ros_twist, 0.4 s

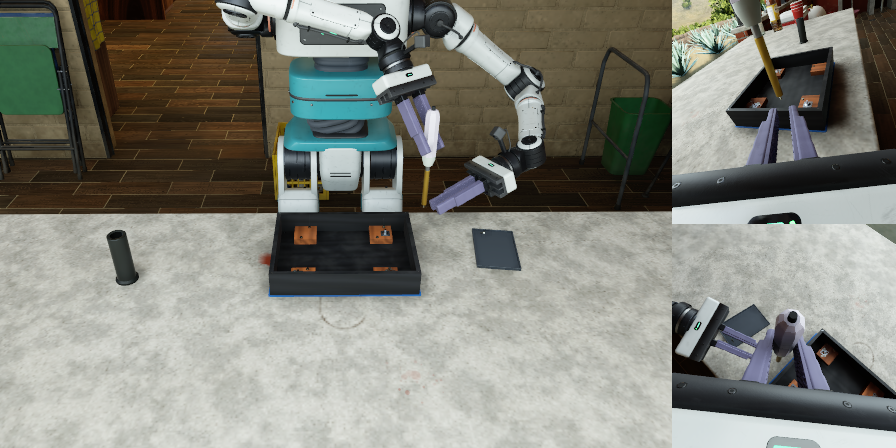R 462 180 256, 51 39 -76, 60 -80 0, 28. L 445 214 99, 38 -87 -33, -92 -35 -14, 17. Base. Camera 1538 -31 781, -83 1 -56, 1 100 0

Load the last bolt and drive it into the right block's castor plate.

right_twist: {linear: {x: 0.029, y: -0.068, z: 0.006}, angular: {x: 0.00, y: 0.00, z: 0.02}}
right_gripper: {position: 0.000}
left_twist: {linear: {x: -0.003, y: 0.020, z: -0.011}, angular: {x: 0.47, y: -0.48, z: -0.29}}
left_gripper: {position: 0.012}
cmd_vel: {linear: {x: 0.000, y: 0.000}, angular: {z: 0.000}}
